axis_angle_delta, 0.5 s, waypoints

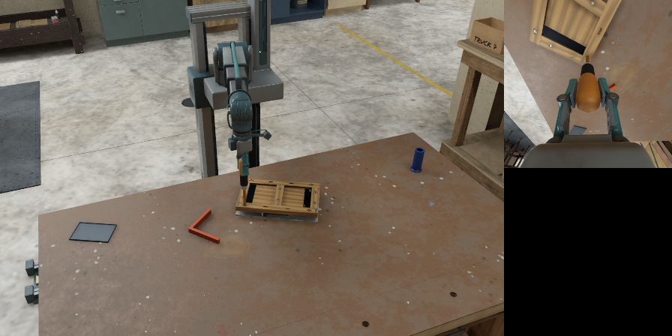R 735 -166 215, 1 -1 -100, 100 4 1, 34. Base. Camera 2134 -567 1209, -79 25 -56, 31 95 -2

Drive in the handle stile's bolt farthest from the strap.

position: -0.1 0.1 2.2; rotation: 0.08 0.12 -0.99 0.1; gripper: 0.0
base: 0.0 0.0 0.0
